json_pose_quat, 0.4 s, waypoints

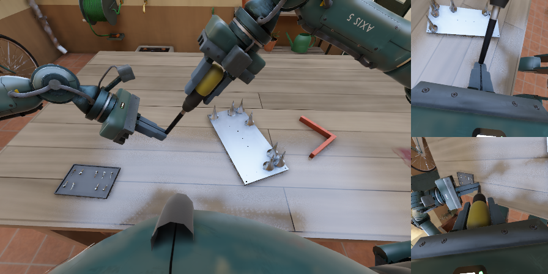R 411 -37 263, 0 61 -79, 0 -79 -61, 35. L 411 60 154, 0 -71 -71, -100 0 0, 1. Base. Camera 107 -10 474, 66 -8 -75, -13 -99 0
{"right": {"position": [0.411, -0.037, 0.263], "rotation": [0.322, -0.947, 0.000, 0.003], "gripper": 0.035}, "left": {"position": [0.411, 0.060, 0.154], "rotation": [0.270, 0.655, -0.653, 0.269], "gripper": 0.001}, "base": [0.000, 0.000, 0.000]}

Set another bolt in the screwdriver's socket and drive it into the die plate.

{"right": {"position": [0.411, -0.036, 0.263], "rotation": [0.322, -0.947, 0.000, 0.002], "gripper": 0.001}, "left": {"rotation": [0.271, 0.654, -0.653, 0.270], "gripper": 0.008}}
